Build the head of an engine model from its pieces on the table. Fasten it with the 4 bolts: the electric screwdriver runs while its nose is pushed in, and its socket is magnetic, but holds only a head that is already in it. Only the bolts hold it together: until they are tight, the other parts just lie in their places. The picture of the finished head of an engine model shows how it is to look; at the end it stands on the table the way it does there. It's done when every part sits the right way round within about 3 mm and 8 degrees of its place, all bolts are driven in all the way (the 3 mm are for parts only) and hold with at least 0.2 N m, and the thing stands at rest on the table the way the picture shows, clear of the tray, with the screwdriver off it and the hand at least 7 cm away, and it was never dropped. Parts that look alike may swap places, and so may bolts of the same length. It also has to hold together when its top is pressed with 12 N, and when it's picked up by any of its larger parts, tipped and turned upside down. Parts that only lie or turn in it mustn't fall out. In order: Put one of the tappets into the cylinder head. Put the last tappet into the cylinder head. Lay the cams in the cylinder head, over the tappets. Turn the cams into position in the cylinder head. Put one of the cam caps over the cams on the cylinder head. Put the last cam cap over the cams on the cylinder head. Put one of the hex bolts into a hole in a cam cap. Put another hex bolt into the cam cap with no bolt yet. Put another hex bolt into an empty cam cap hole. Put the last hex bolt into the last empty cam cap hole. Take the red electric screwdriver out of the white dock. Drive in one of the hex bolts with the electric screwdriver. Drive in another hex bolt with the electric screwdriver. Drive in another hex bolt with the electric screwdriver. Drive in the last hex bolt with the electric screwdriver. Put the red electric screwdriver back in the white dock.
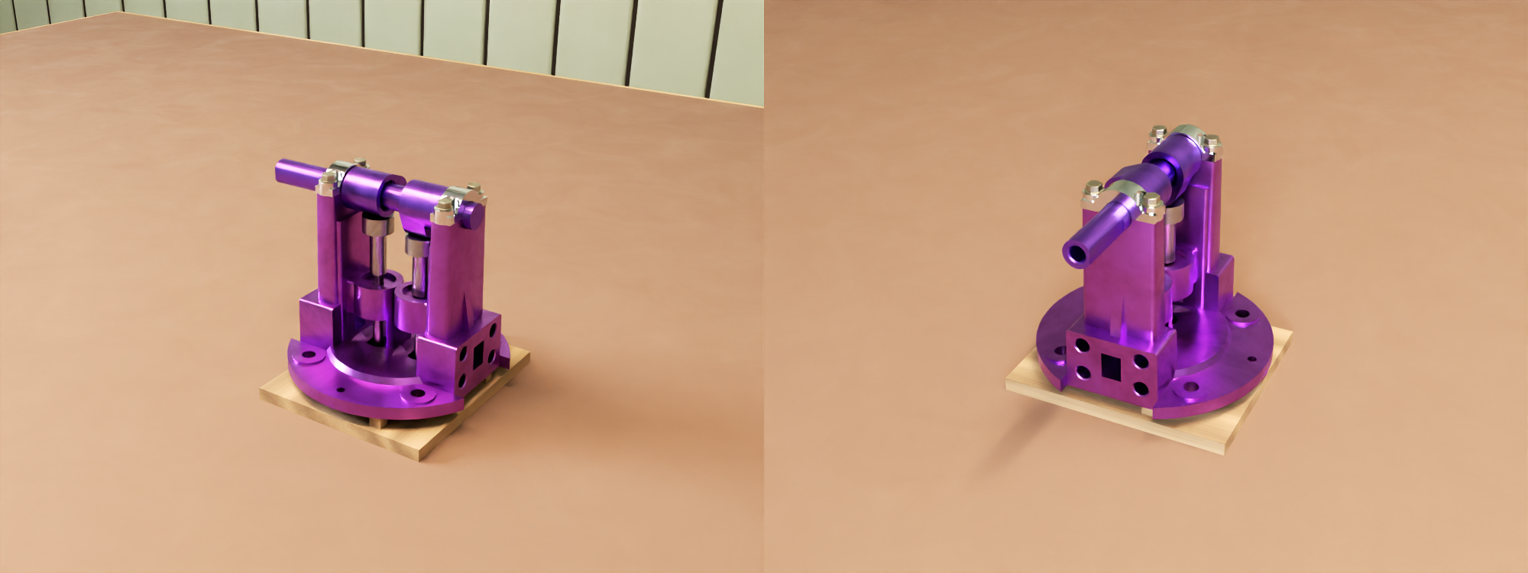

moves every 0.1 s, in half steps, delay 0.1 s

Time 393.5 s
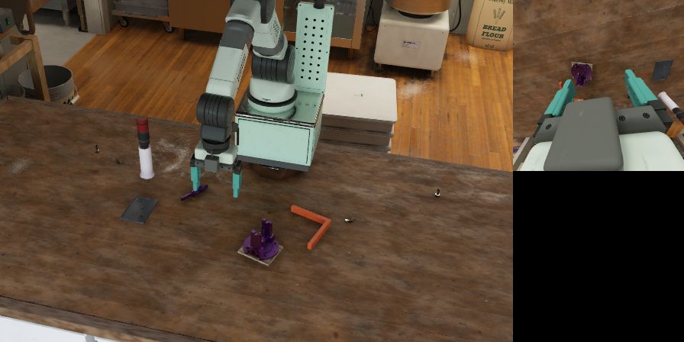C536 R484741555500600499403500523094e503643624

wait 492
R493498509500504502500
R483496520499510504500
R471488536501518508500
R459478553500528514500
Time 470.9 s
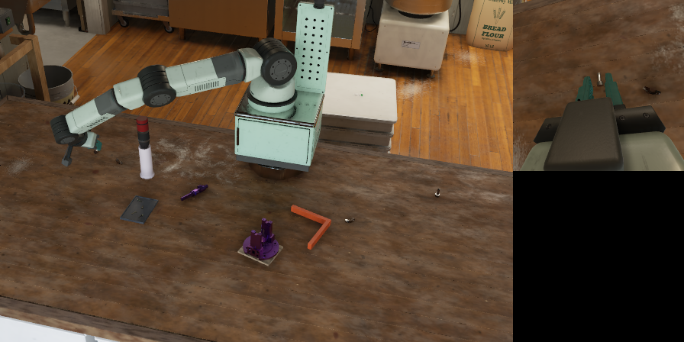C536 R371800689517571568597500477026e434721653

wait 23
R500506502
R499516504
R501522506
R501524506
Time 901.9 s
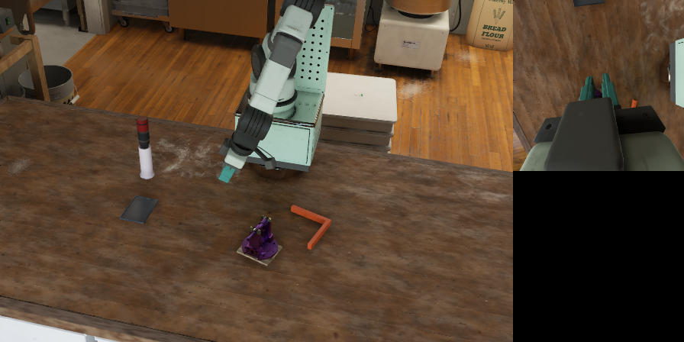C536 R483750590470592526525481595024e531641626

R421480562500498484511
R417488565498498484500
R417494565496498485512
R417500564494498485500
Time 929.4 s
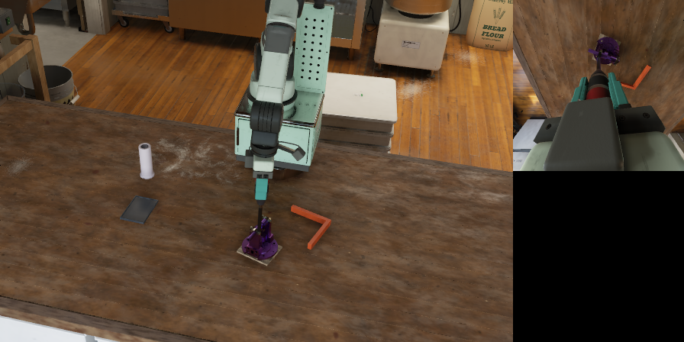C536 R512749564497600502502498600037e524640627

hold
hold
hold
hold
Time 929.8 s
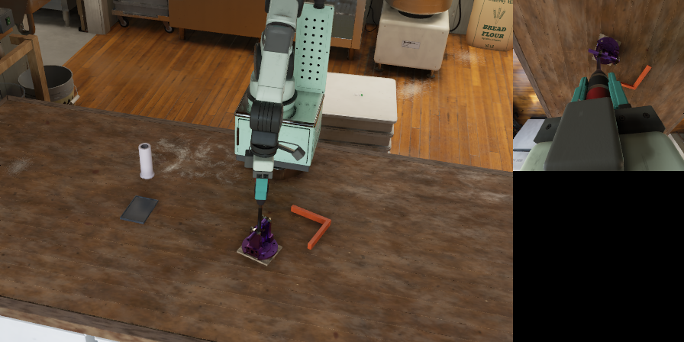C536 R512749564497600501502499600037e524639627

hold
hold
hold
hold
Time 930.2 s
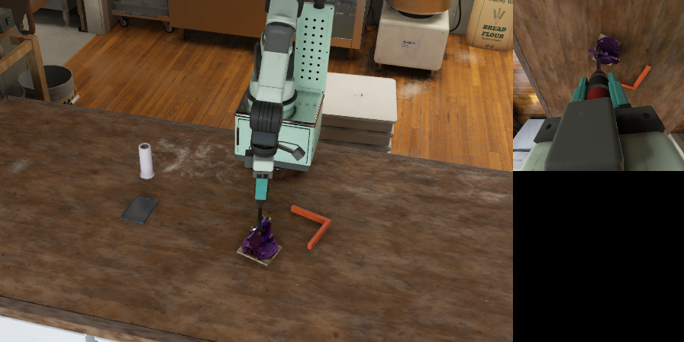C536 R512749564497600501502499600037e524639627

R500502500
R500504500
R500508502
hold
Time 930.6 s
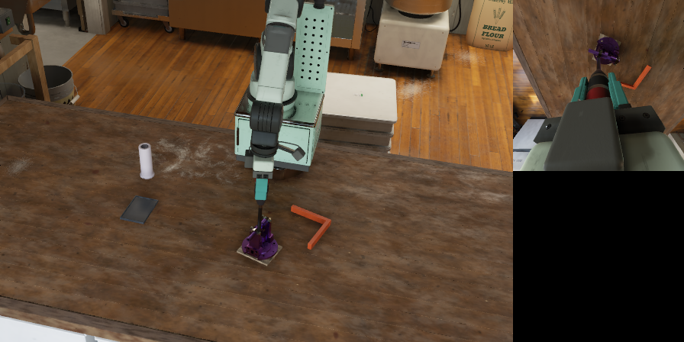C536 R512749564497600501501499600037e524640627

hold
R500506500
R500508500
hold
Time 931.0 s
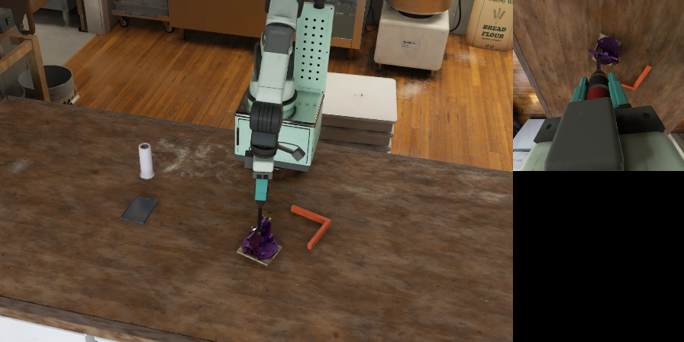C536 R512749564497600501502499600037e524640626

hold
R502508502
hold
hold
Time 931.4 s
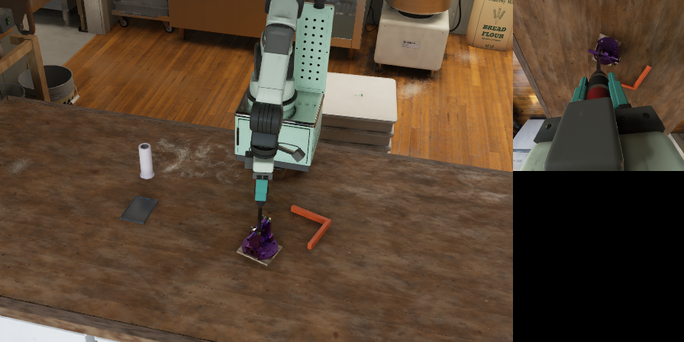C536 R512750564497600501501499600037e524640626

hold
R500508502
hold
hold
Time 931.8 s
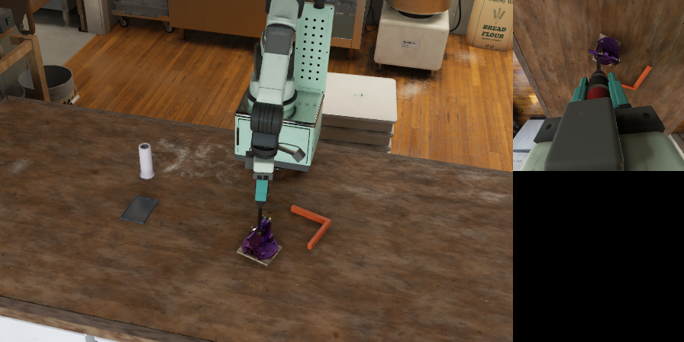C536 R512750564497600501501499600037e524640626

hold
hold
hold
Re511506493
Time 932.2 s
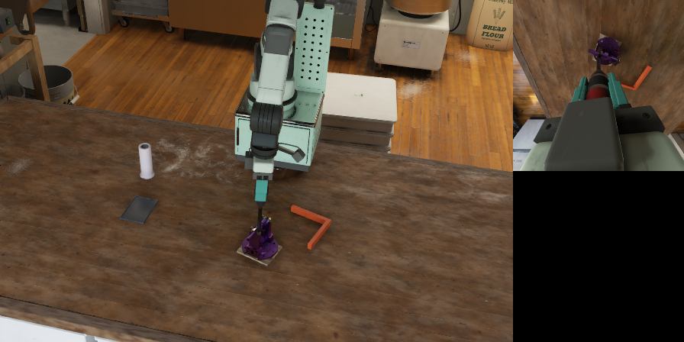C536 R512750564497600501501499600037e524640626

R500508502
R502512502
R500514502
hold
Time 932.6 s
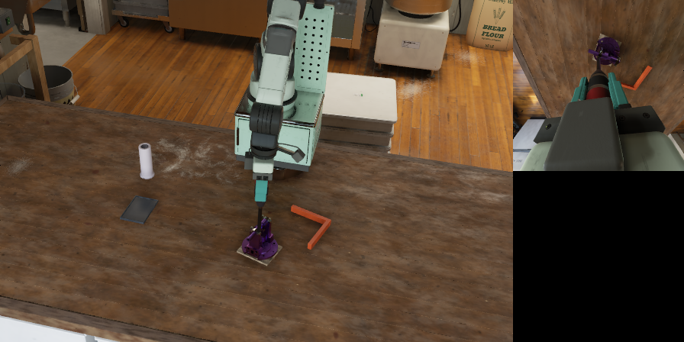C536 R512750564497600501502499600037e525640626

R500514502
hold
R502516502
hold
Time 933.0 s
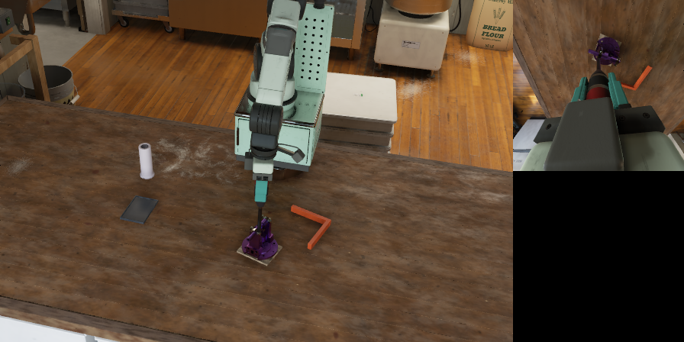C536 R511750564497600502502499600037e525640626

hold
hold
hold
R500516502
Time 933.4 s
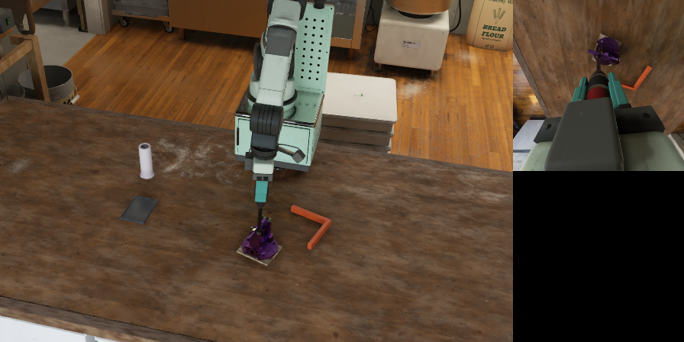C536 R512750564497600502502498600037e525641626

hold
hold
hold
hold
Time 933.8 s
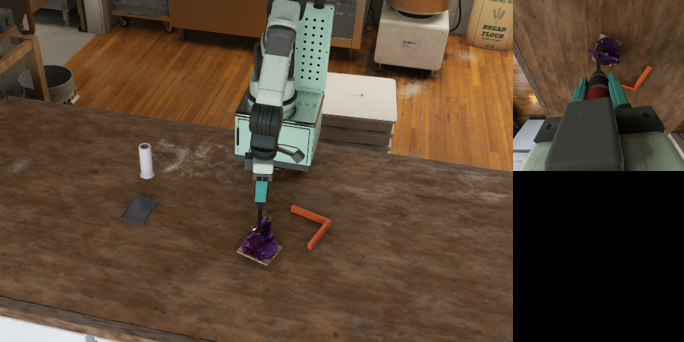C536 R512750564497600502502498600037e525641625

R502516502
hold
hold
hold
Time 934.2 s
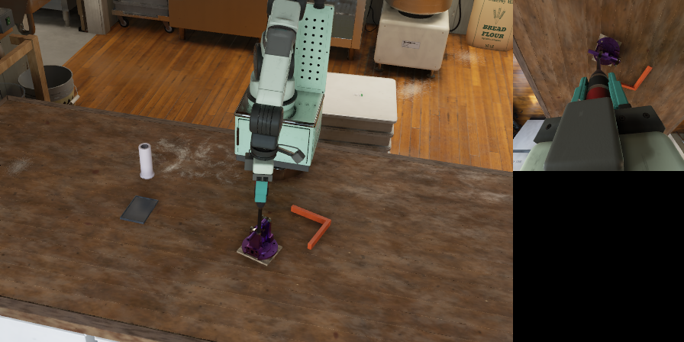C536 R512751564497600502502498600037e525641625

hold
R500516502
hold
hold
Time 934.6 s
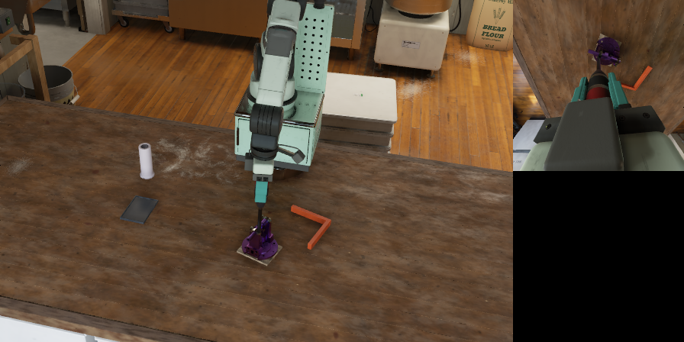C536 R512751564497600502501498600037e525641625

hold
hold
hold
R502516502
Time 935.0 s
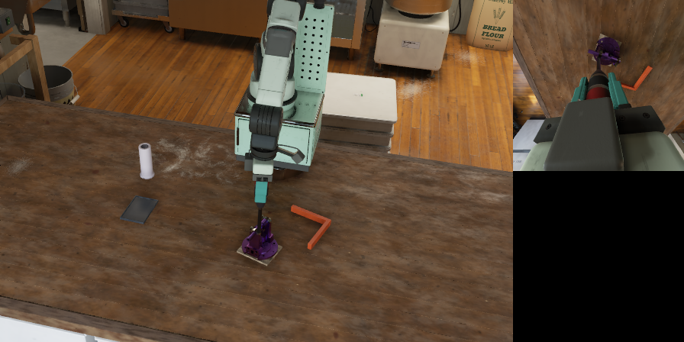C536 R511751564497600502502498600037e525641625

hold
hold
hold
hold
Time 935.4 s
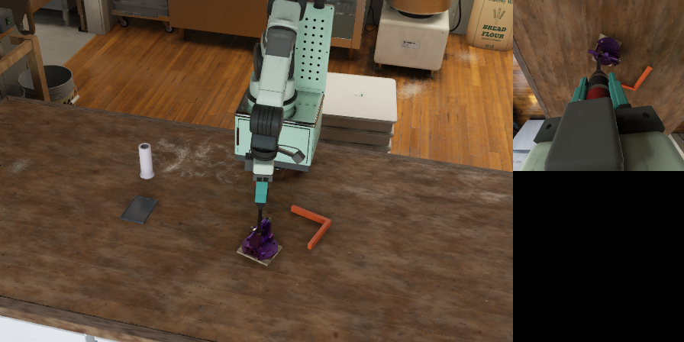C536 R512751564497600502501498600037e525641625

R500516502
hold
hold
hold
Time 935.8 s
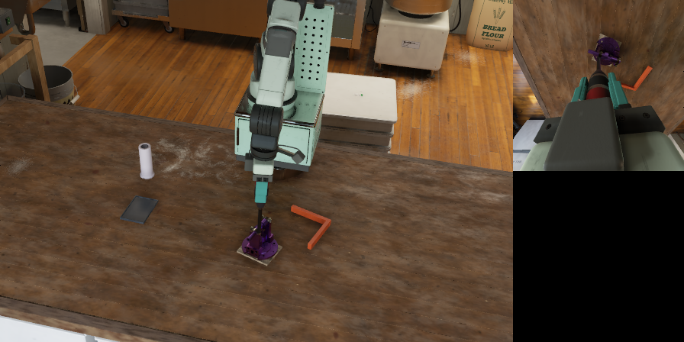C536 R512751564497600502501498600037e525641625

hold
hold
hold
hold
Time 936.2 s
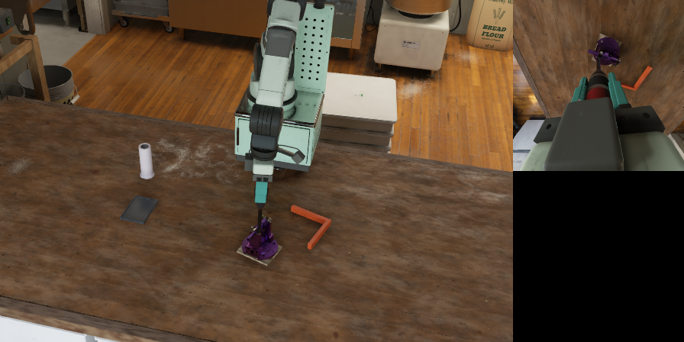C536 R512751564497600502501498600037e525641625

hold
hold
hold
Re517508490
hold
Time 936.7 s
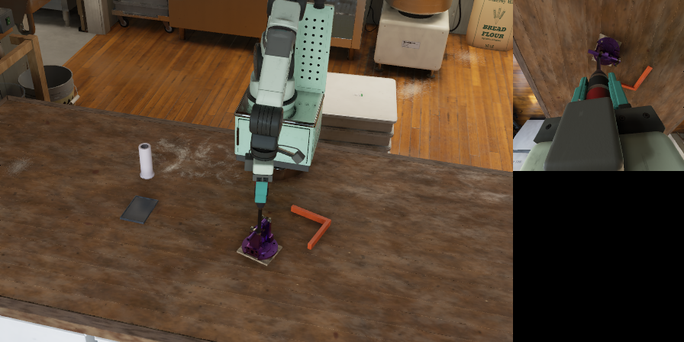C536 R512751564497600502501498600037e526641625

hold
hold
hold
hold
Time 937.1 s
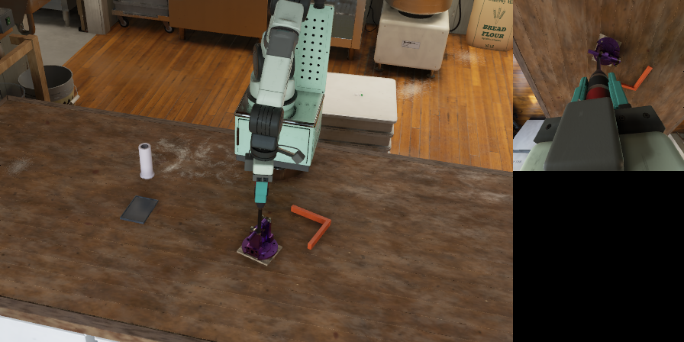C536 R512751564497600502502498600037e527641625

hold
hold
hold
hold
hold
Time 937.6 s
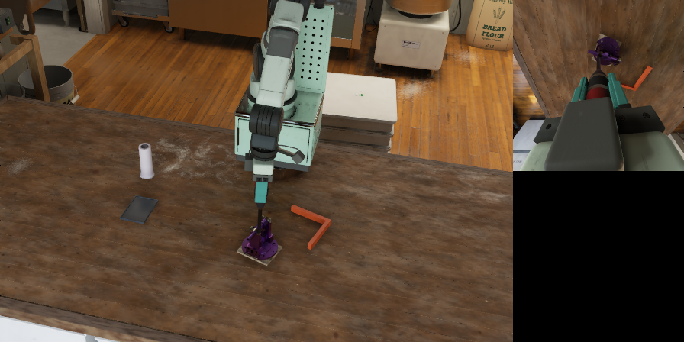C536 R512751564497600502502498600037e527641625

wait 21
R502514500502500502500
R510510497505500509500
R515506492508500513500
R522506489512500518500
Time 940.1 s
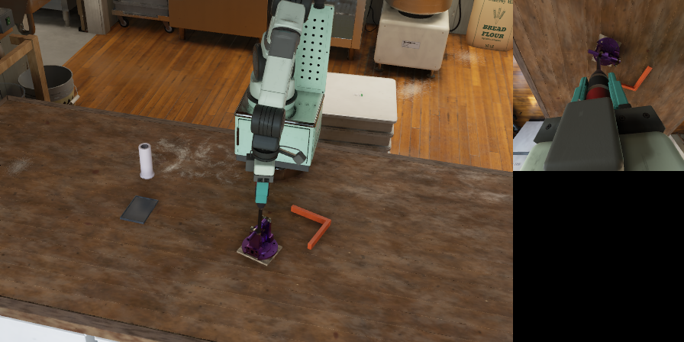C536 R513751563492600504502496600037e531643624

R520508489512500518500
R524508489511500520500
R524508487513500520500
R522508489513500520500
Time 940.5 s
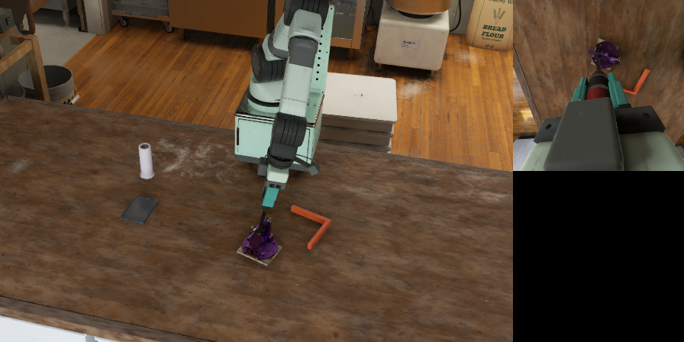C536 R518751561479597512503488599037e541649619

R519508490512500518500
R517506492510500515500
R511506493509500511500
R504504499
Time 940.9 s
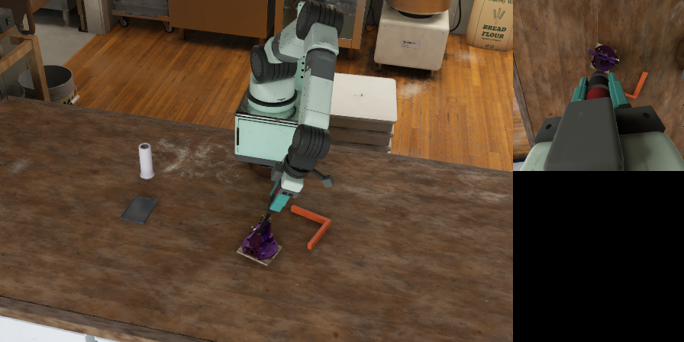C536 R522752558466592520505481598037e547655616

hold
hold
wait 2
R500500502
R500492500
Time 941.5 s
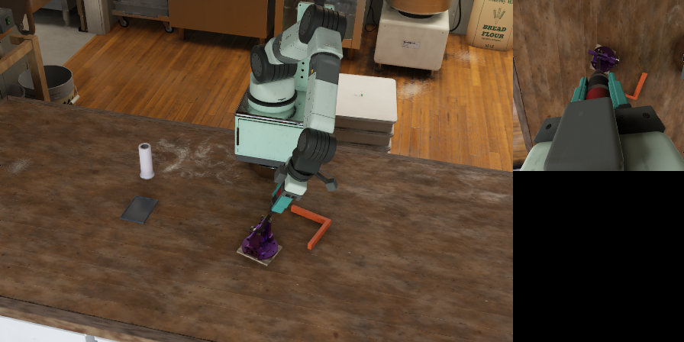C536 R522752558465592520505480598037e547656615

R504482499
R503472506499502496500
R499470520493502489500
R486474543486502482500
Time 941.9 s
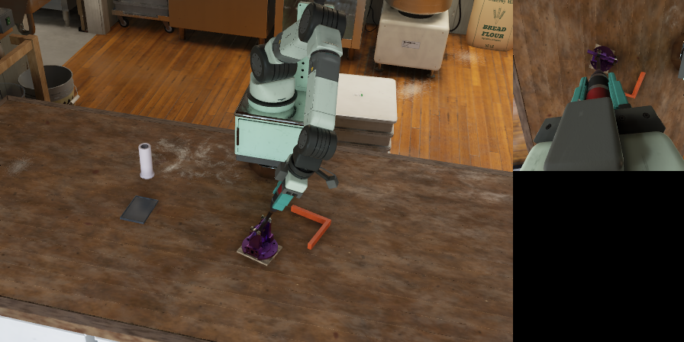C536 R523749559468593520505481598037e546651619

R476482559483500476500
R471488563483502474500
R476494559485502476500
R481496552487502480500
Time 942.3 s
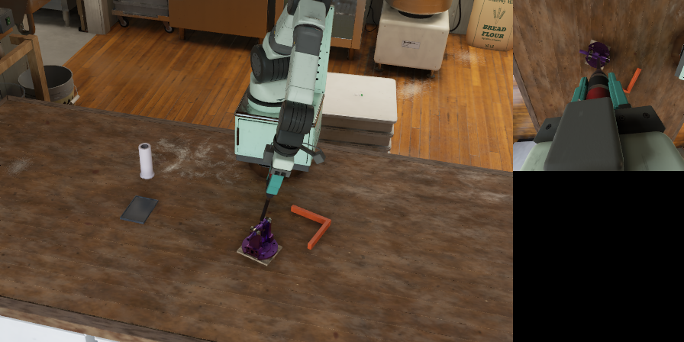C536 R517746571484598509504492600037e535637631

R485496540490500485500
R486496528494500487500
R491496521495500491500
R494496515495502493500
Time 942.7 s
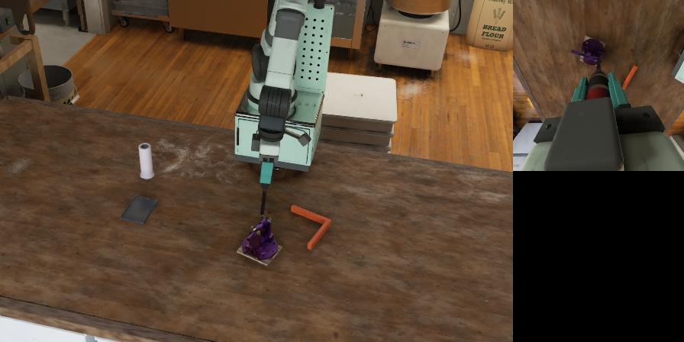C536 R514745578495600502504498600037e530633637

R499498510
hold
hold
hold
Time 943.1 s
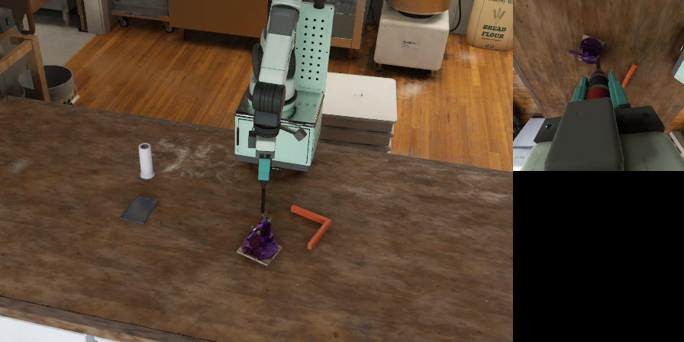C536 R514745580498600500505500600037e528632639

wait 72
R500500500
R500504500
R504506497502500502500
hold
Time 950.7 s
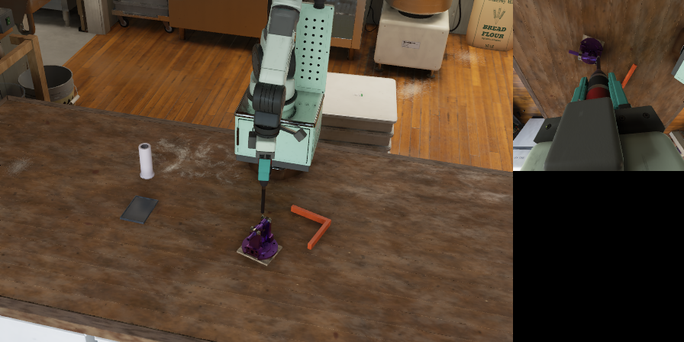C536 R514746580497600500505500600037e528632638

hold
hold
hold
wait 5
R500502500
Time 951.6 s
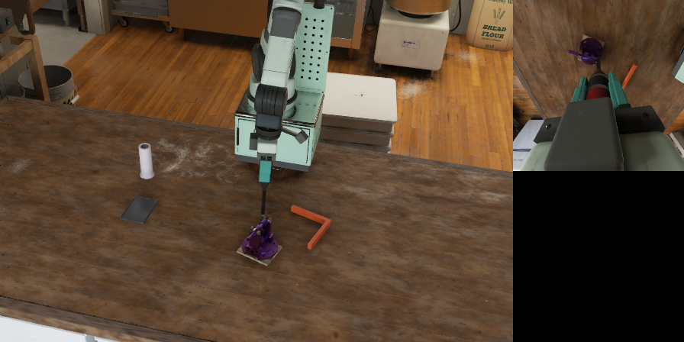C536 R514746580497600501505499600037e529632638

R499504504498500500500
R499504504
hold
hold
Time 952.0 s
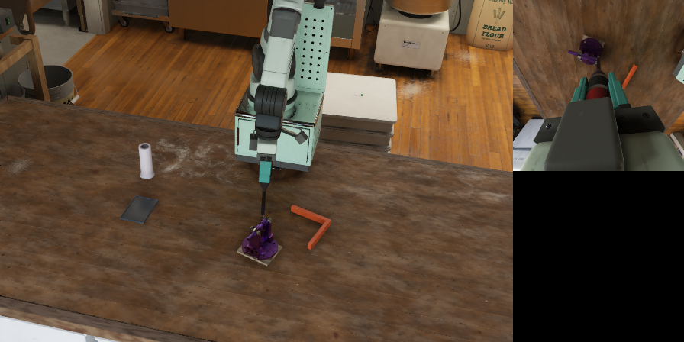C536 R514747580497600500505500600037e529632638

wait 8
R500500500
R500502500
R500502500
R500502500
R500502500
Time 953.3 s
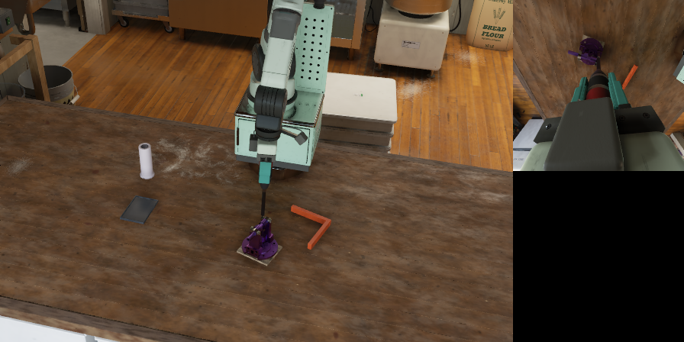C536 R514748580497600500505500600037e529633638

R500502500
hold
hold
hold
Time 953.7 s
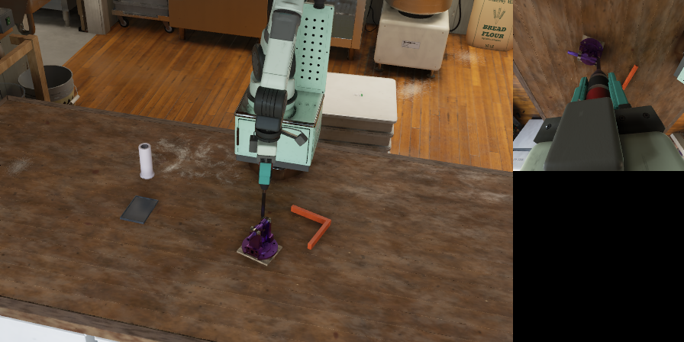C536 R514749580497600500505500600037e529633637

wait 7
R500500500
R500504500
R500508500
hold
R500506500
R500506500
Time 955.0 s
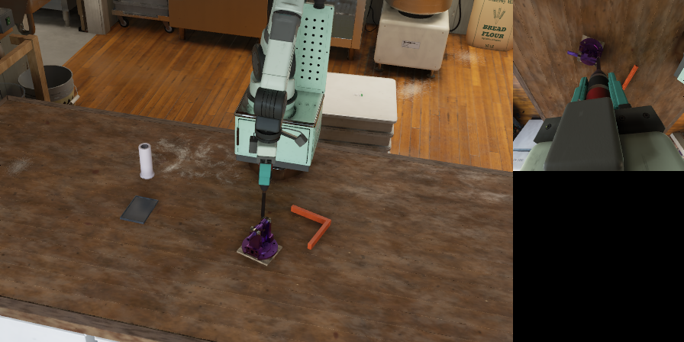C536 R514749580497600500505500600037e529633637

hold
R500508502
hold
hold
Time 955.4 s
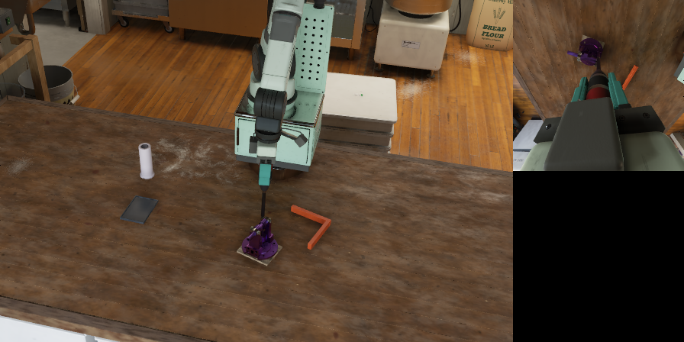C536 R514750580497600500505500600037e529633637

R500506500
hold
R500508500
hold
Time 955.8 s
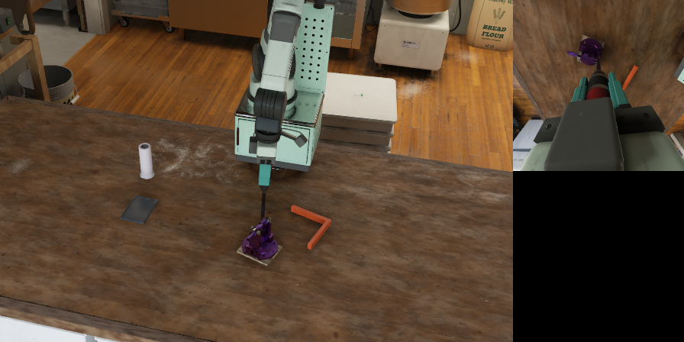C536 R514750580497600500505500600037e529633637

hold
hold
hold
hold
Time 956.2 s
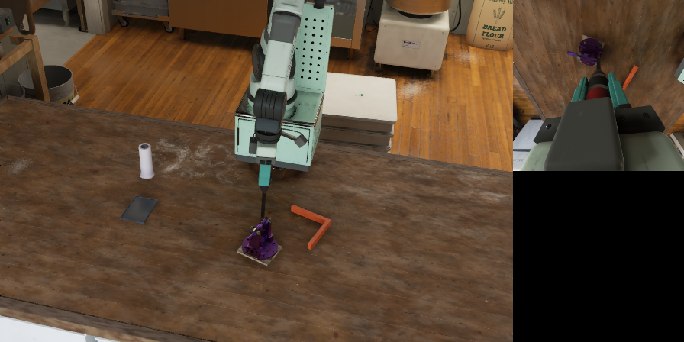C536 R514750580497600500505500600037e529633636

hold
hold
hold
R500510500
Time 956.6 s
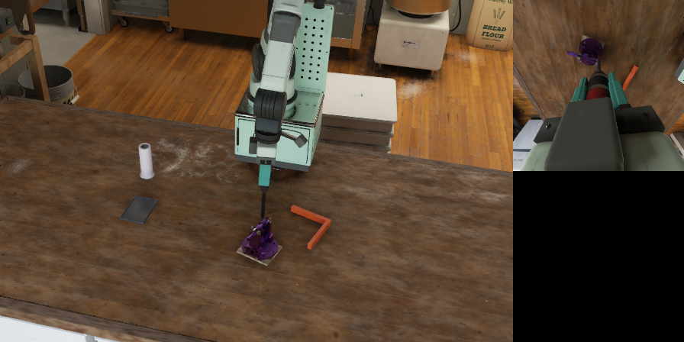C536 R514750580497600500505500600037e529633636

R500512500
R500512502
R500512502
R500514502
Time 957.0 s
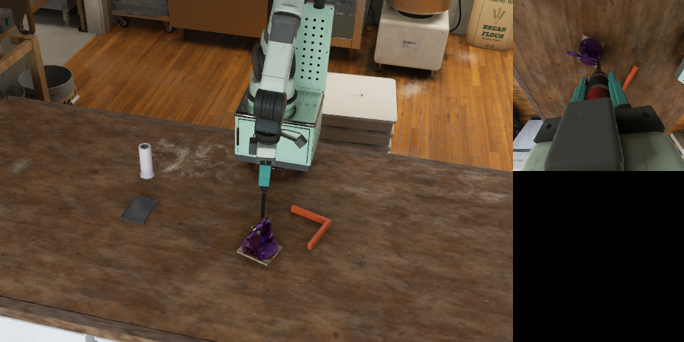C536 R514750580497600500505500600037e529634636

hold
hold
R500514500
hold
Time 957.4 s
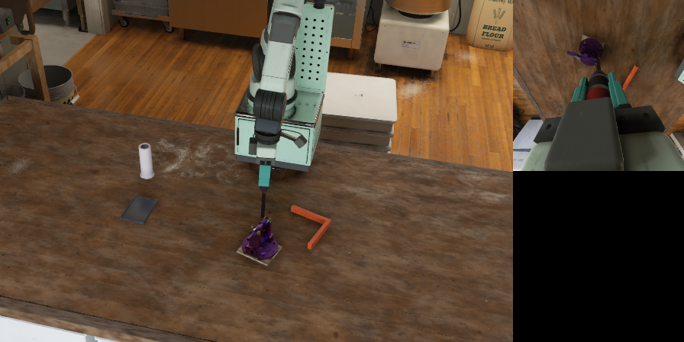C536 R514750580497600500505500600037e529634636

hold
R500514502
hold
R500516502
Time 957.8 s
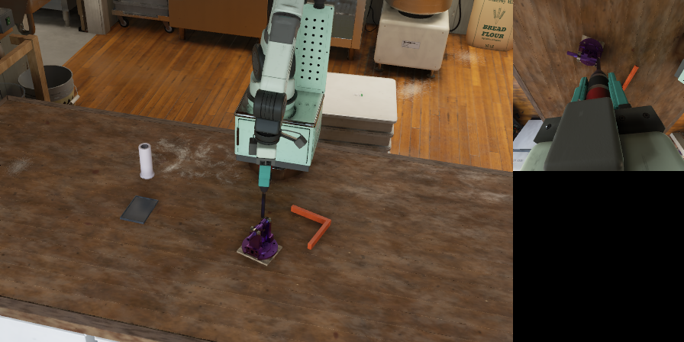C536 R514750580497600500505500600037e528634636

hold
R500514502
hold
hold
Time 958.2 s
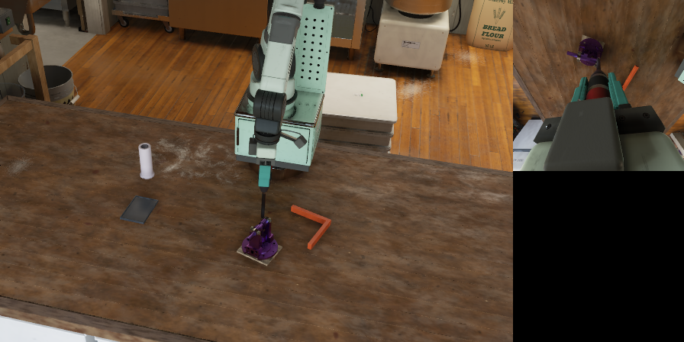C536 R514751580497600500505500600037e528634636

hold
R500514500
hold
hold
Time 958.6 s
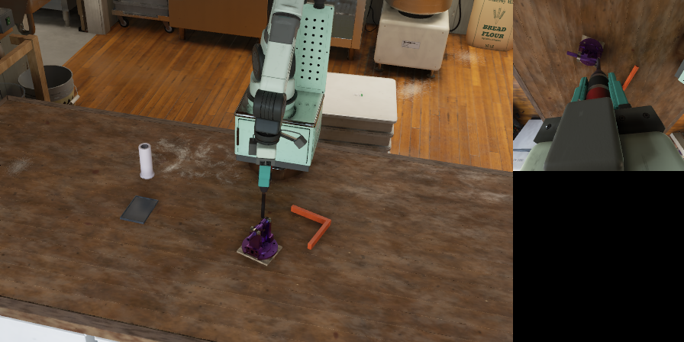C536 R514751580497600500505500600037e529634636

R500514502
hold
hold
hold
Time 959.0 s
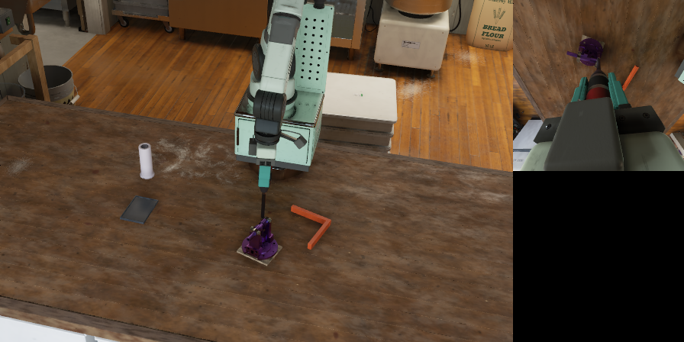C536 R514751580497600500505500600037e528634636

R500516502
hold
R500514502
hold
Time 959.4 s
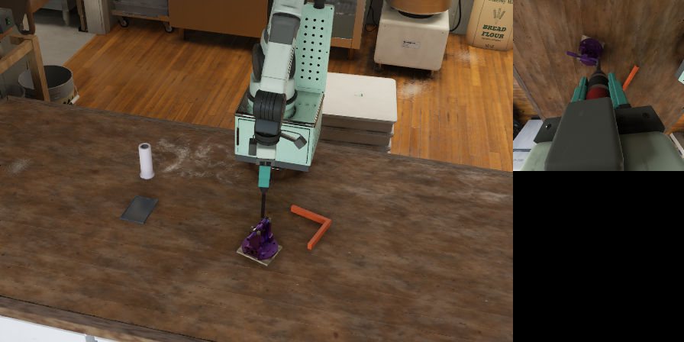C536 R514751580497600500505500600037e528634636

hold
hold
R502514500
hold
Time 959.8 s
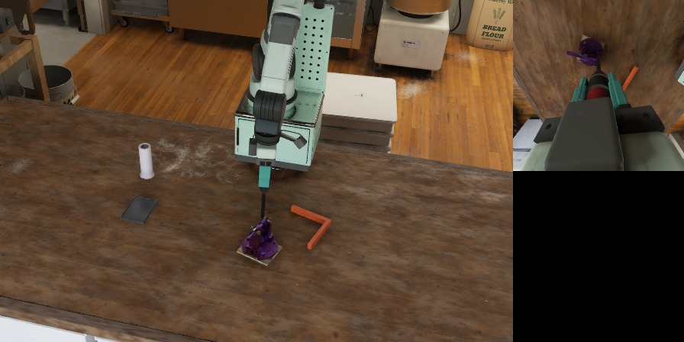C536 R514751580497600500504500600037e529634636

hold
R500514502
hold
hold
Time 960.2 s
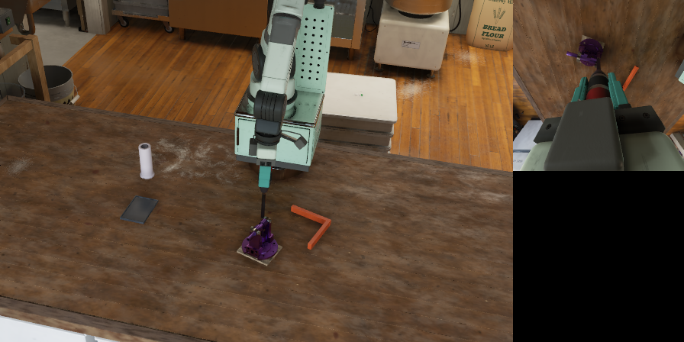C536 R514751580497600500504500600037e529634636

hold
hold
hold
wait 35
R498514502498498498500
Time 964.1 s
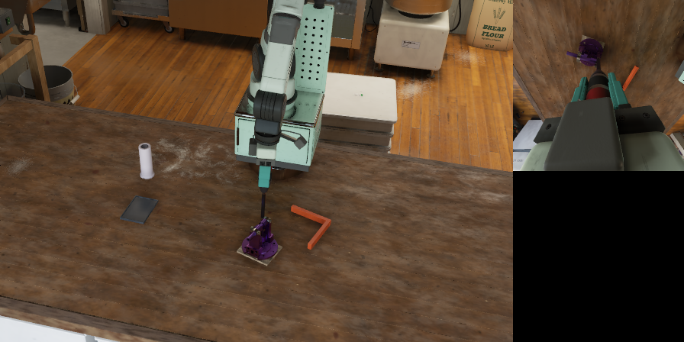C536 R514751580497600500505500600037e529634636

R489510509493498491500
R484506512490500487500
R480506513488502482500
R478506513489500480500
